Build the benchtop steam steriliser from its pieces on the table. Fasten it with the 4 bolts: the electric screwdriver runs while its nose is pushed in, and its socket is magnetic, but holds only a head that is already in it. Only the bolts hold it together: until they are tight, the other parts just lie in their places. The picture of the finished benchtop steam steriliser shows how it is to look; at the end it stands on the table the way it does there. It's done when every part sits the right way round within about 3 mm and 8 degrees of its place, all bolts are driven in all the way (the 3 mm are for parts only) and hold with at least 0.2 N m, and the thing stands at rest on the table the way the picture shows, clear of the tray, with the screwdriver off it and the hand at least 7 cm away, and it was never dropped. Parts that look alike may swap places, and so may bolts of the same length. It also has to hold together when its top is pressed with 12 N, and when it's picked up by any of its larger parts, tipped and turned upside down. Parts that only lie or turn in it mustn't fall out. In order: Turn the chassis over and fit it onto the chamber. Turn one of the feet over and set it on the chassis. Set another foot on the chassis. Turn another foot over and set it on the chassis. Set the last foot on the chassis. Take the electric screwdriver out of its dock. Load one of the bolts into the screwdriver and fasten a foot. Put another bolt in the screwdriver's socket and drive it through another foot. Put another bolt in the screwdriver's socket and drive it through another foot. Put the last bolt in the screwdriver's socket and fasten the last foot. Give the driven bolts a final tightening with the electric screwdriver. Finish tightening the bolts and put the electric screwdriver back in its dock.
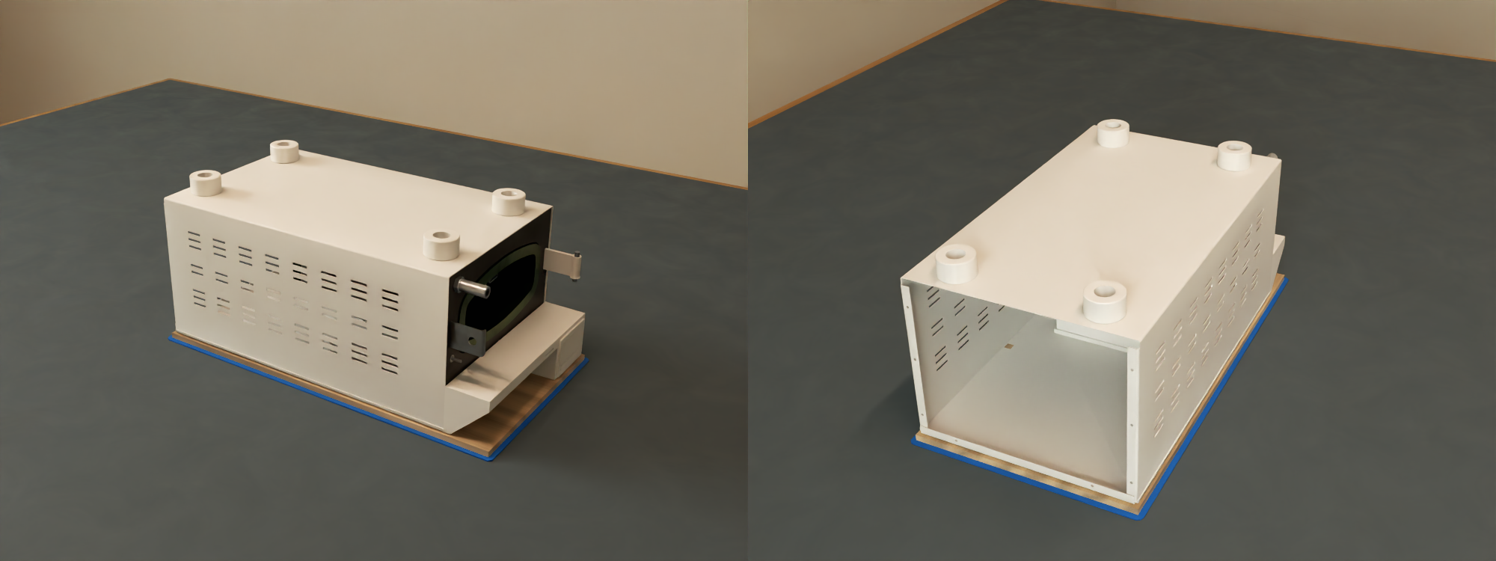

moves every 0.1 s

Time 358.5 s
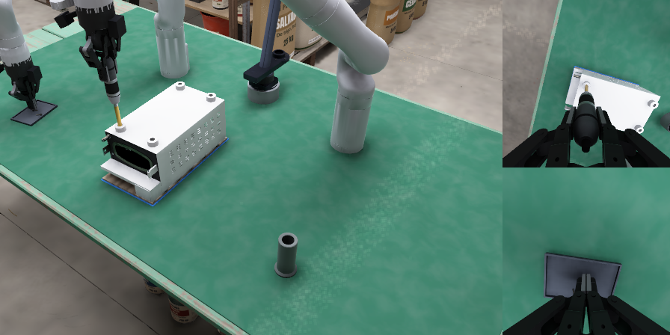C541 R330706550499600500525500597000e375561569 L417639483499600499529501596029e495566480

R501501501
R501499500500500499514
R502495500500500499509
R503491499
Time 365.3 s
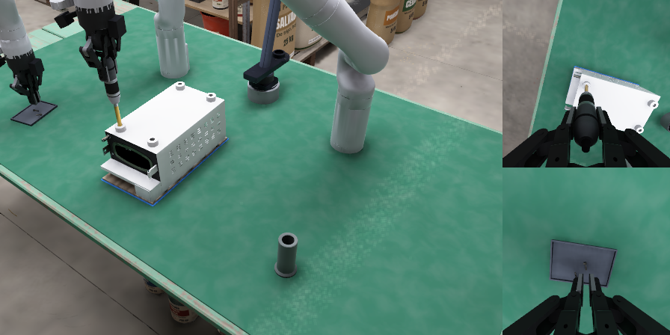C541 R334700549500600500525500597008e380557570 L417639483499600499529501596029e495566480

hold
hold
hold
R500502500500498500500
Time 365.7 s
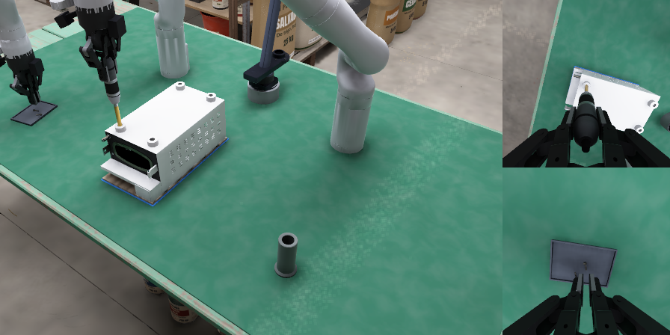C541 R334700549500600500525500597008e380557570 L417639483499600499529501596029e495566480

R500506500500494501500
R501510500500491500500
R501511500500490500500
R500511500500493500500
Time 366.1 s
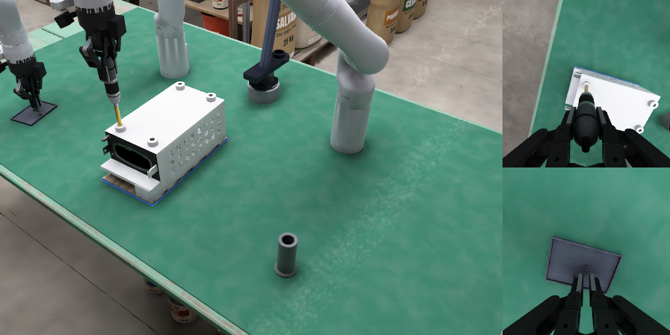C541 R334703548500600500513500599008e377558570 L417639483499600499529501596029e495566480

R500510500500497500500
R500509500500499500500
R500506500
R500505500
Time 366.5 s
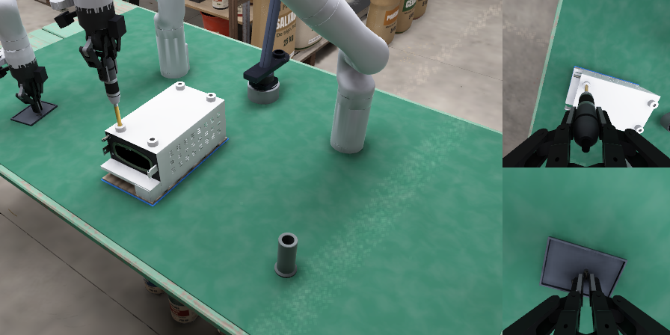C541 R334707548500600500511500599008e375560569 L417639483499600499529502596029e495566480

R500504500
R500505500
R500505500
R500506500
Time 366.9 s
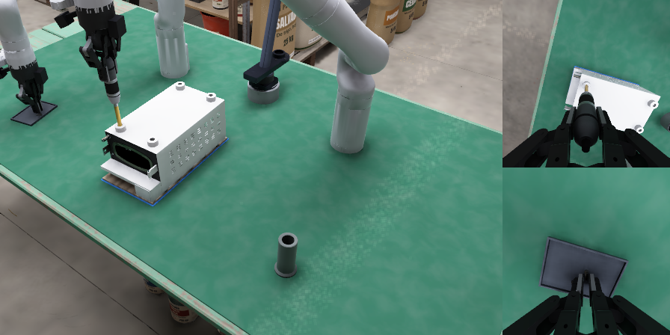C541 R334707548500600500511500599008e375561569 L417639483499600499529502596029e495566480

hold
hold
hold
hold
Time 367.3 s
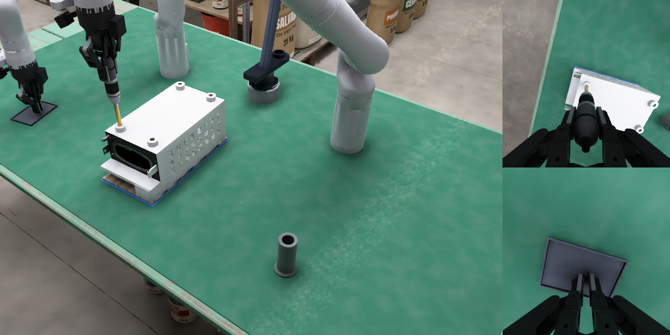C541 R334707548500600500511500599008e375561569 L417639483499600499529502596029e495566480

Re500504493
R500506500500500500492
hold
hold
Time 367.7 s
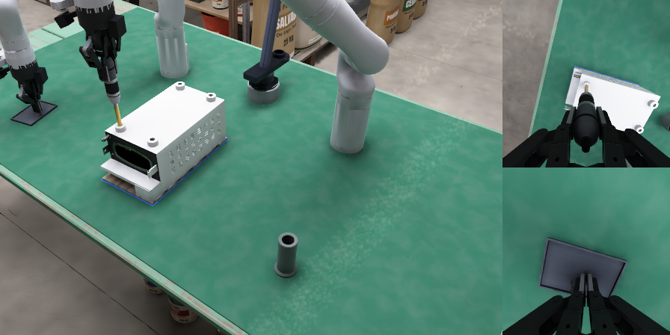C541 R334707549500600500511500599002e376561568 L417639483499600499529502596029e495566480

hold
hold
R501504499
R501503499
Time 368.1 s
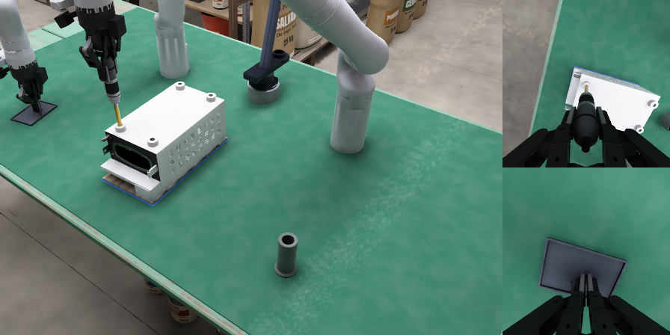C541 R334707549500600500511500599001e376561568 L417639483499600499529502596029e495566480

R501498499
R501493499
R500487499
R499483500
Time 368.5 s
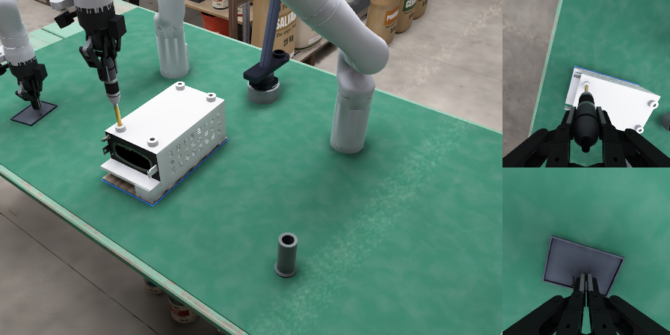C541 R334704548500600500511500599001e377559568 L417639483499600499529502596029e495566480

R500486500
R500490500
R500495500
hold
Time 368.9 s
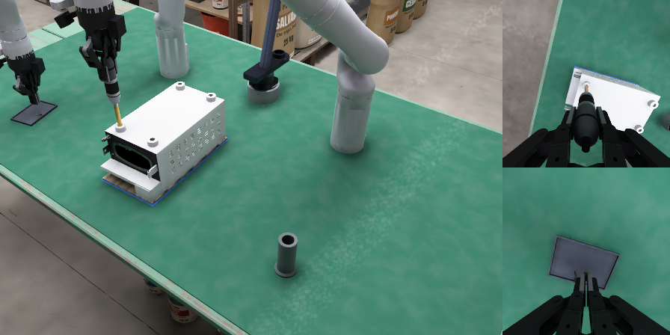C541 R334700548500600500511500599001e380557570 L417639483499600499529502596029e495566480

hold
hold
hold
hold
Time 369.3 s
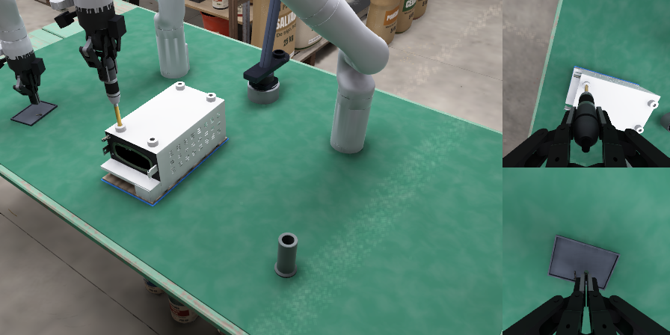C541 R334700548500600500511500599001e380557570 L417639483499600499529502596029e495566480

hold
hold
hold
hold
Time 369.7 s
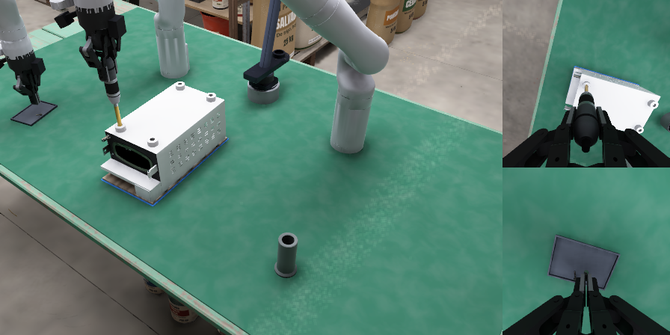C541 R334700548500600500511500599001e380557570 L417639483499600499529502596029e495566480

hold
hold
hold
hold
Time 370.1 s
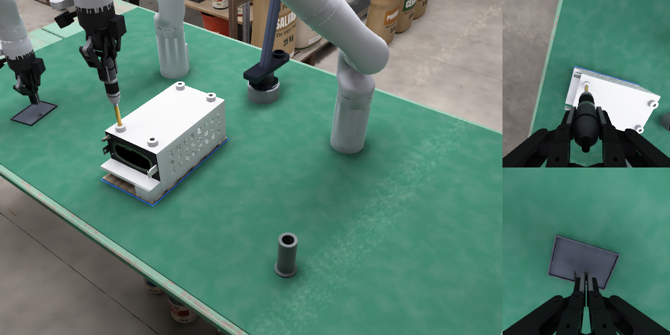C541 R334700548500600500511500599001e380557570 L417639483499600499529502596029e495566480

hold
hold
hold
hold
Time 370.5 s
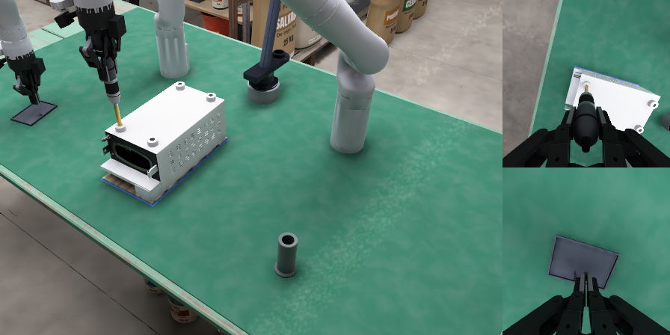C541 R334700548500600500511500599001e380557570 L417639483499600499529502596029e495566480

hold
hold
hold
hold
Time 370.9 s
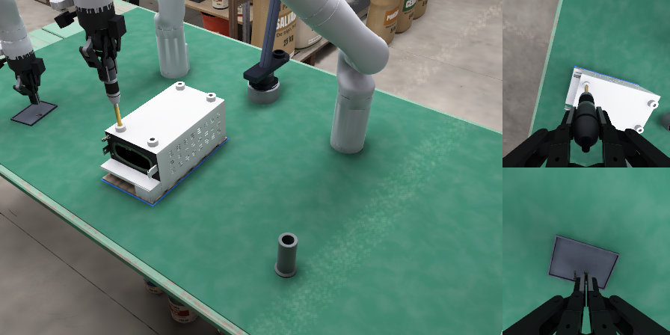C541 R334700548500600500511500599001e380557570 L417639483499600499529502596029e495566480

hold
R500499500500499500500 L501505500
R501494500499496499500 L501503500
R503488499497492497500 L501498500
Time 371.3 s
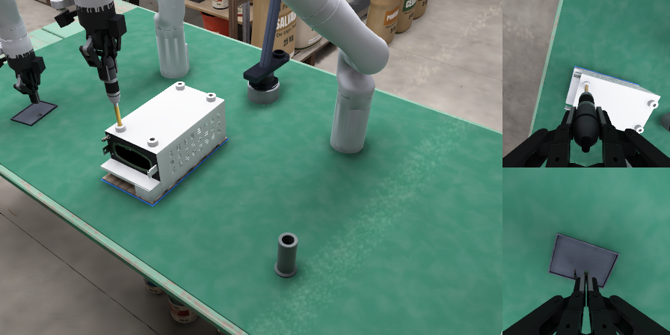C541 R334698548501600499507501600001e380556571 L417638483498600499529502596029e495566480

R506481497495487495500 L500493500
R510477494493483493500 L501485502
R514474492491480492500 L504474505
R518475490490479491500 L507465510
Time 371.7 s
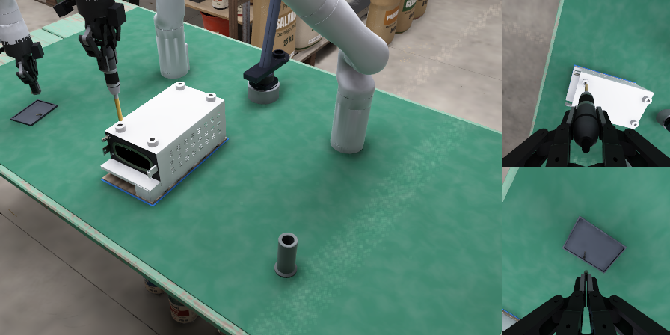C541 R340689545512599490482512598001e379553581 L418631484499600499529502596029e495565482

R521479488489478492500 L509465515
R524482487488478493500 L512466520
R528484488487478493500 L516467525
R530486487486479494500 L519473528
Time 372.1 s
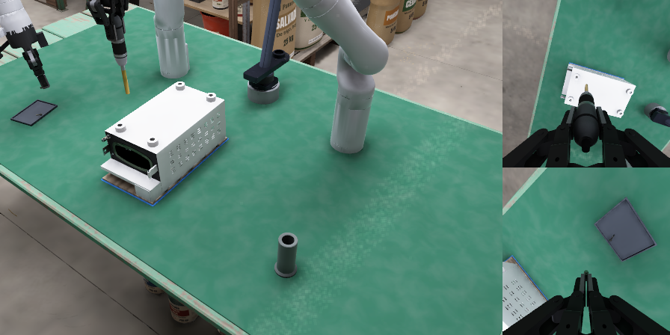C541 R351681539526594480454531583001e378551590 L423618493499600498529502596029e498561487

R531488486485479494500 L520481530
R532490486485479495500 L518487528
R531493486484480495500 L514494523
R531494486483481496500 L510499514
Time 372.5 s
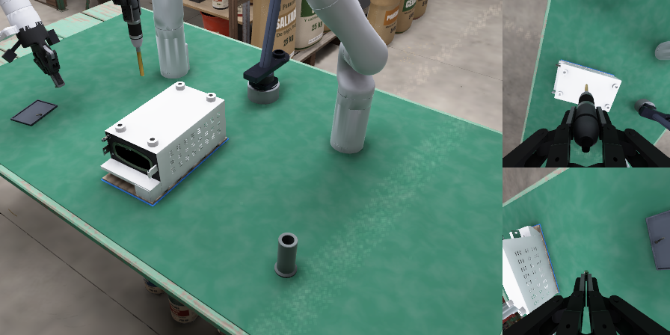C541 R365676533539587469435550557001e375551597 L430613504499600498530502596029e505554492

R531494486483481496500 L505501507
R531494486482481497500 L502500503
R530495486481482498500
R530495486481483498500
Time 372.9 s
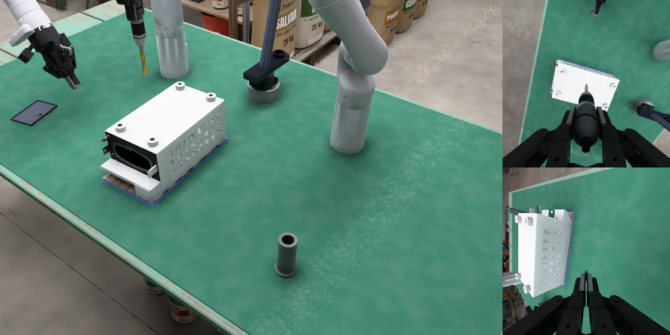C541 R377673528550577461426561528001e369554603 L431614505499600499530502596029e506553492

R531495485480484499500
R532495485479484499500
R532495485479485500500
R533495486479486500500e473525517
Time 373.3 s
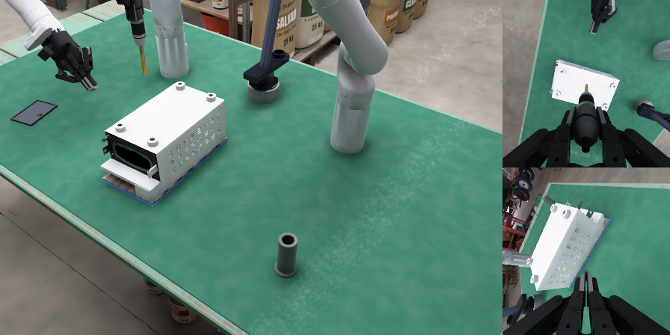C541 R393670521562563453424564486001e361561609 L431614505499600499530502596029e506553492

R532496487478487501500
R531496487477488501500
R530495487477488501500
R530494487477489501500
